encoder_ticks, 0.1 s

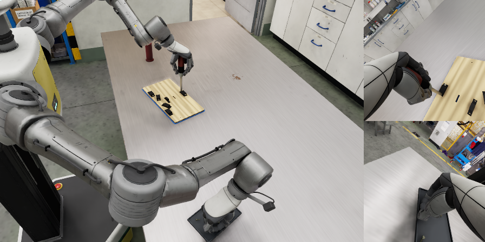R joints 66 70 -80 83 104 -105 -157, 543 -518 6, 1 -3 -100, -100 -7 -1, 0, tips 19 44 122, 20 56 123, 7 48 70, -11 46 62. L joints 93 66 -104 120 53 -48 78, 650 178 126, -3 1 -100, -97 26 3, 18, tips 15 -31 133, 27 -63 135, 8 -67 134, -11 -46 60. Torso joints 609. Base. Camera 327 -848 794, 22 70 -67, 95 -30 0
2794,2839,1133,2991,3232,856,256,0,19,44,122,20,56,123,7,48,70,-11,46,62,3109,2799,869,3418,2649,1497,2933,18,15,-31,133,27,-63,135,8,-67,134,-11,-46,60,609,0,0,2048

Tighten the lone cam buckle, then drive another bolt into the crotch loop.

2794,2838,1132,2988,3232,857,255,0,18,48,120,20,52,121,7,48,70,-11,46,62,3106,2798,869,3417,2646,1499,2935,4,9,-59,123,24,-54,131,7,-54,129,-11,-45,61,609,0,0,2048
